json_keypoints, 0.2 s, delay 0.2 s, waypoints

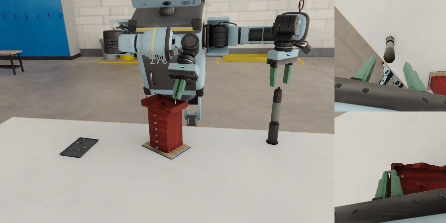R 521 112 243, 62 -17 -77, -26 -97 0, 6. L 380 487 263, 0 0 -100, 64 -77 0, 62. Base. Camera 1449 275 575, -90 -20 -38, -20 98 -4
{"right": {"points": [446.5, 132.0, 335.2, 524.2, 124.4, 243.0, 517.4, 99.3, 243.1]}, "left": {"points": [379.8, 487.2, 382.7, 406.3, 455.9, 262.8, 353.8, 518.3, 262.6]}, "base": [0.0, 0.0, 0.000]}

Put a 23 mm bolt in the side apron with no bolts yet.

{"right": {"points": [449.9, 129.7, 327.7, 526.4, 119.5, 235.3, 521.0, 99.9, 235.2]}, "left": {"points": [381.3, 487.9, 382.5, 406.8, 455.9, 262.6, 354.4, 518.5, 262.5]}, "base": [-0.3, 0.0, 0.000]}
